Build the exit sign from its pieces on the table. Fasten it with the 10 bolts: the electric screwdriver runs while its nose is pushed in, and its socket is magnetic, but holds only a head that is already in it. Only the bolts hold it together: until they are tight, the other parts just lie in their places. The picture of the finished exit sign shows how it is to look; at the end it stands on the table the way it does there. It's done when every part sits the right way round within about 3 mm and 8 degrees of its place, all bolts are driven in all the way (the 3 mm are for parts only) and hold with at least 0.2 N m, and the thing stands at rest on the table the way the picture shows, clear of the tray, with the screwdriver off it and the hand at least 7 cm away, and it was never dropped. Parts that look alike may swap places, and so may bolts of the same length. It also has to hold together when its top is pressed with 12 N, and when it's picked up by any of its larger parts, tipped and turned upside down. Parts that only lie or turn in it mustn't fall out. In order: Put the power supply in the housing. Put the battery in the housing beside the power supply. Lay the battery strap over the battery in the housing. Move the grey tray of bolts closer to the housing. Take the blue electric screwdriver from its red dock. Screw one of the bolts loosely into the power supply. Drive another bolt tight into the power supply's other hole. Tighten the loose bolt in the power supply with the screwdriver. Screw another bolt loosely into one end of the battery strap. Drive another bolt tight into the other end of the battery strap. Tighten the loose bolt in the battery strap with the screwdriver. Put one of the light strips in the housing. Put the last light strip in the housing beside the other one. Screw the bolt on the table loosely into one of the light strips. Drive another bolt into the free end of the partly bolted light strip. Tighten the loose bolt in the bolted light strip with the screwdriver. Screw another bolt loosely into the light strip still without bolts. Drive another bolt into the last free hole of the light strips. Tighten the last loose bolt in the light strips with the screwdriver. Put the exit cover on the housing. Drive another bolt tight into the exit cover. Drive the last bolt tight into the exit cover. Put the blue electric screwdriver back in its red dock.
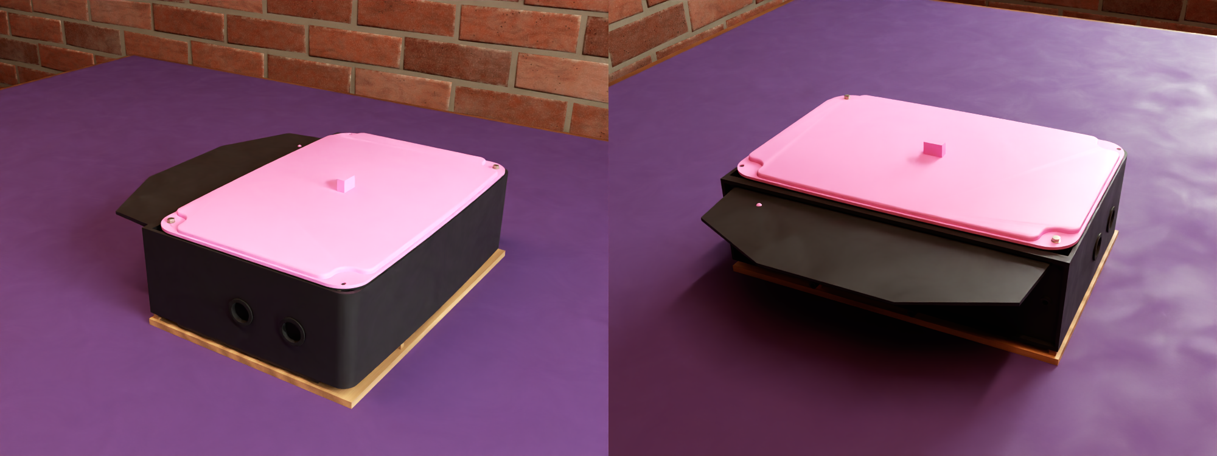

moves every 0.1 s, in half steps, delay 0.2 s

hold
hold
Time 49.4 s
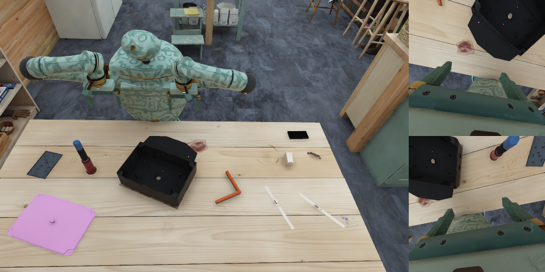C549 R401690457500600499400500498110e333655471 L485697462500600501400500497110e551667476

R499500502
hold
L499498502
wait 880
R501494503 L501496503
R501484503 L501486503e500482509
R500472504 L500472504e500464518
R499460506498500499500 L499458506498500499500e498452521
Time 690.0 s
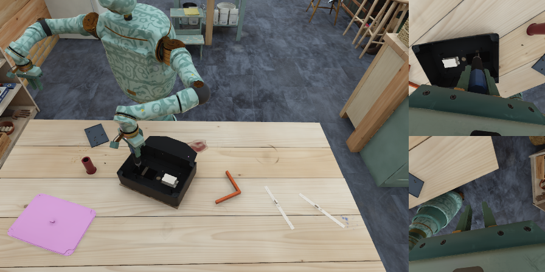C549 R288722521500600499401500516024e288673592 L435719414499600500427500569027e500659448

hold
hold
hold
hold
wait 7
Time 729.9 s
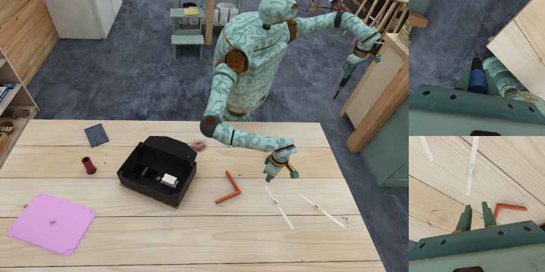C549 R584742395500600500423500436024e519686424 L698694532500600500415500447027e692649604

R539552466496538498500
R527534477496526498500
R512516490
R502504496498504499500
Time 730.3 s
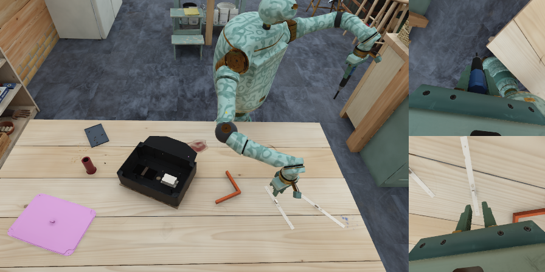C549 R593753388500600500408500460024e532691425 L698695532500600500415500447027e692649604

R500500500
hold
hold
hold
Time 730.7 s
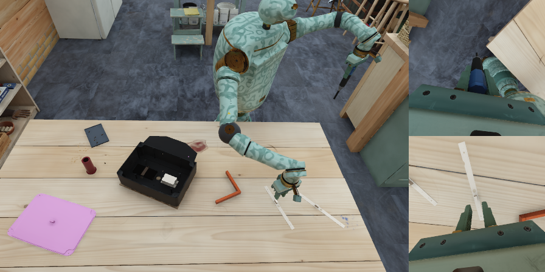C549 R594754387500600499407500462024e533692425 L698695532500600500415500447027e692649604

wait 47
R499504502
R501522503499500502500
R501538503498498504500
R501546503
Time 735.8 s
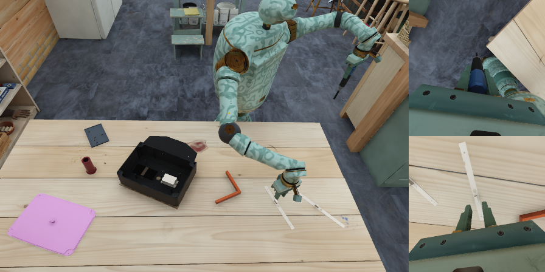C549 R594755387500600499407500462024e534693425 L698694533500600500415500447027e692649604

R499546502497500501500
R496540503
R497530501
R499522502
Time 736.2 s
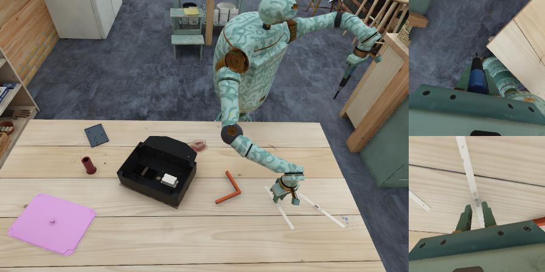C549 R594765388498600498408498461024e536697427 L698695532500600500415500447027e692649604

R499514502
hold
hold
R500498500500500500476
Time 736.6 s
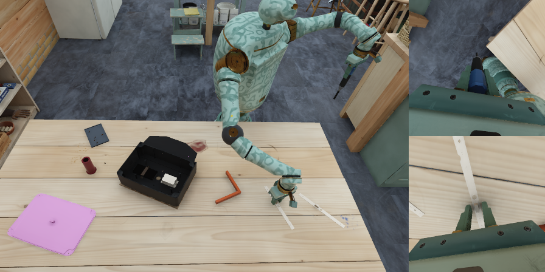C549 R594770388498600498408497461024e537698428 L698695532500600500415500447027e692649604

hold
hold
hold
hold
hold
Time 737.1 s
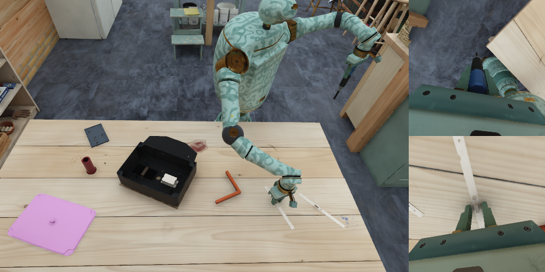C549 R594770388498600498408497461024e537698428 L698695532500600500415500447027e692649604

hold
hold
hold
hold
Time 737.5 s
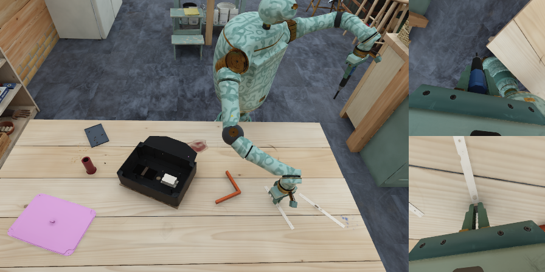C549 R594769388498600498408497461007e537698428 L698695533500600500415500447027e692649604

hold
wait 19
R498498499
R498486499
R500470500
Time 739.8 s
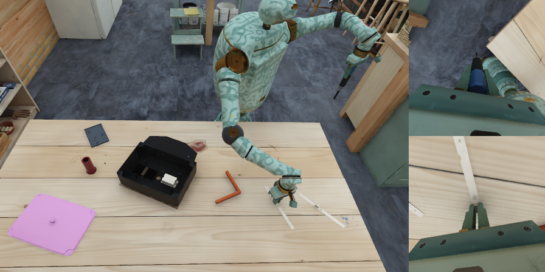C549 R594769388498600498408497461007e537698428 L698695533500600500415500447027e692649604

R500448500
R499430502
R497420501
R499416502
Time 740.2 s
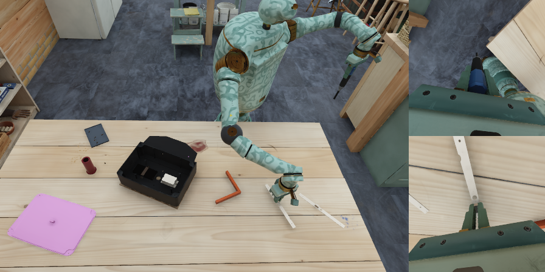C549 R594761388498600497408497461007e534694426 L698695532500600500415500447027e692649604

R497414501
R496418503
R498432504
R499452502
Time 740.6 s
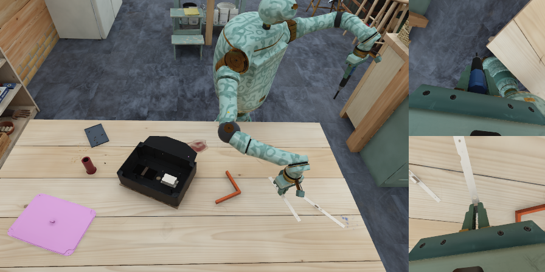C549 R593741388499600497408498461007e531686423 L698695532500600500415500447027e692649604

R500476500
R500492500
hold
hold
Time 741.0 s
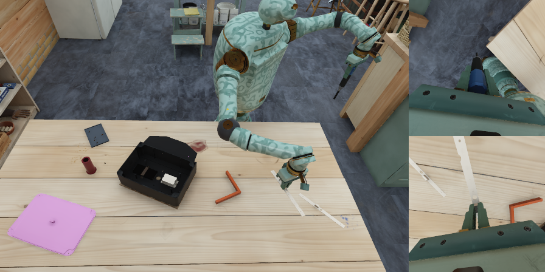C549 R593734388498600498408498462007e531683422 L698695532500600500415500447027e692649604

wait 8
B500501497
B499503488
B498507474
B497511461
B496513449
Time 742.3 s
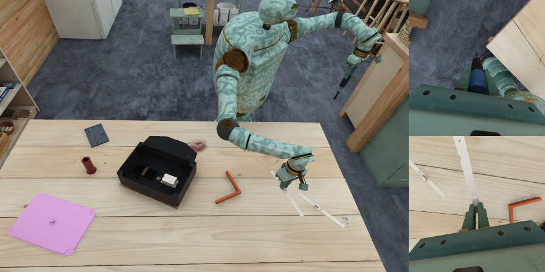C549 R590734388498600498407497464007e527684425 L698695530500600500414500449027e695649600

B496516439
B496518432
B495519428
B495519427
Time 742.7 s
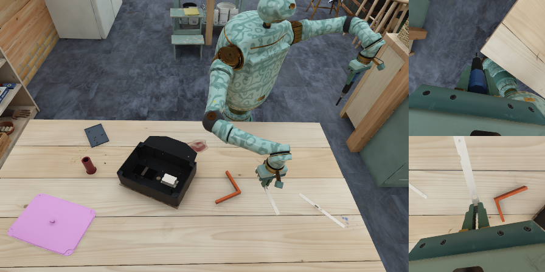C549 R565734392498600498402498480007e508684439 L695694514500600500407500464027e705649582

B495519430
B495517436
B496515445
B497512455
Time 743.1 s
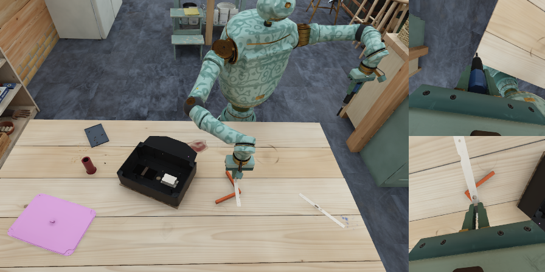C549 R535734402498600499400498501007e490684460 L688694493500600500401500485027e712649558

B498508468
B499504483
hold
hold
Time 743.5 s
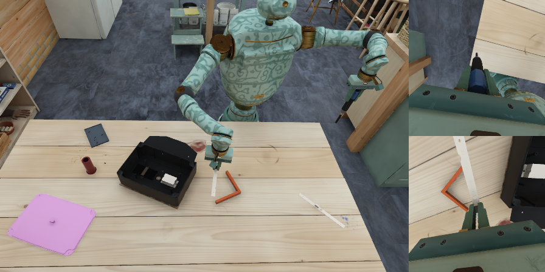C549 R520734411497600499401498513007e483684472 L683695483500600500400500497027e714649547

hold
hold
hold
hold
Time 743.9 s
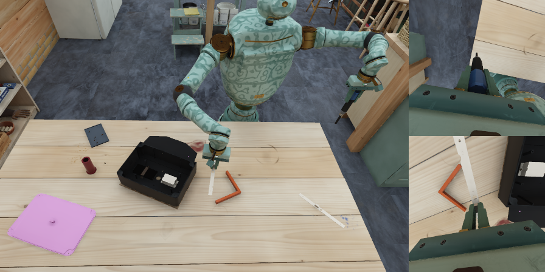C549 R519734411497600499401498514007e483684472 L683695482500600500400500498027e714649547

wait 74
R495498502500504500500
R477500506500522500500
R457500510500540500500
R437500514498558499500
R425500517498570499500
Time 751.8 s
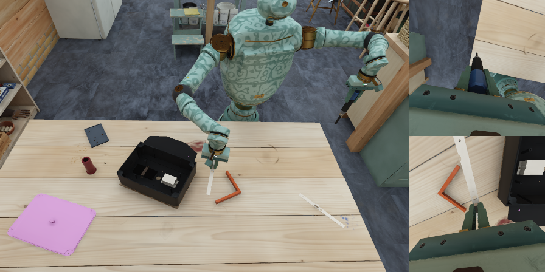C549 R516735412497600499403497525007e479683474 L683695482500600500400500498027e714649547

R420500518500574500500
R420502518501576498500
R420504518498574499500
R417502519498574499500
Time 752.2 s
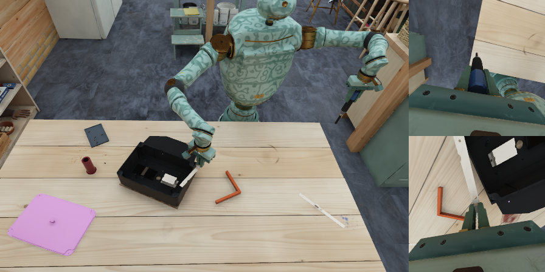C549 R498735416497600500435498576007e469679481 L683695482500600500400500498027e714649547

R419502520500574500500
R420500518500574500500
R420502518498574499500
R424510518498572499500
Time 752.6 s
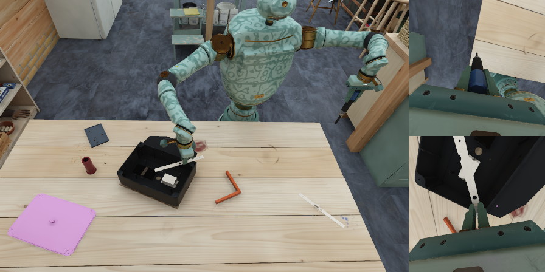C549 R480736420498600500486499599007e462675488 L683695482500600500400500498027e714649547

R432530516498566499500
R446550511498552499500
R471552506498528499500
R492544503500510500500
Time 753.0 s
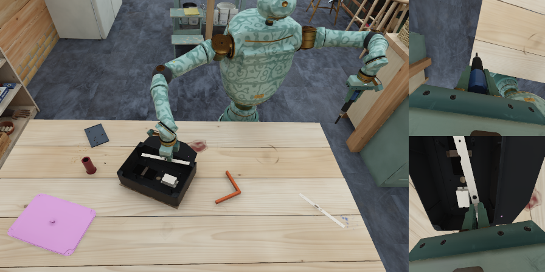C549 R465742423499600500534500594007e458674493 L682694482500600500400500498027e714649547

R501524503
hold
hold
hold
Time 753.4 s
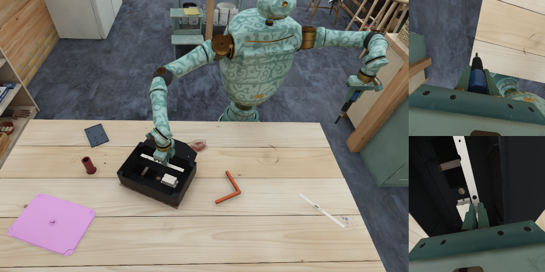C549 R465748423499600500539500592007e459676493 L683695482500600500400500498027e714649547

hold
hold
hold
hold
hold
R500500500
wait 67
R499510502
R499522502
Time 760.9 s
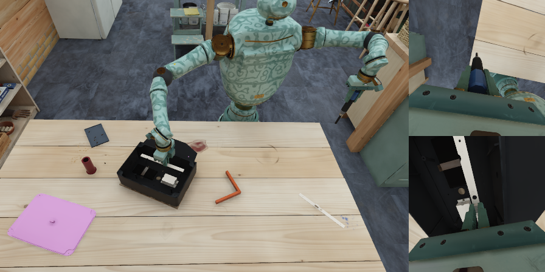C549 R465748423499600500539500592007e459676493 L682695482500600500400500498027e714649547

R499530502497500501500
R500530500
R499524502
R499516502499502502500
